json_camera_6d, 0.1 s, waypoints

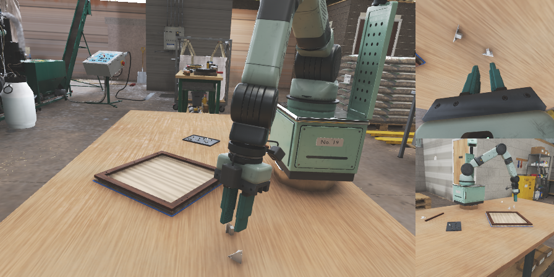R 51 158 550, -15 97 19, 72 24 -65, 24. Camera 396, 5 -96 -29
{"arm": {"position": [0.051, 0.158, 0.550], "rotation": [0.677, -0.043, 0.735, 0.721, 0.240, -0.650], "gripper": 0.024}}

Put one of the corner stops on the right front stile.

{"arm": {"position": [0.054, 0.164, 0.548], "rotation": [0.664, -0.045, 0.746, 0.733, 0.236, -0.638], "gripper": 0.024}}
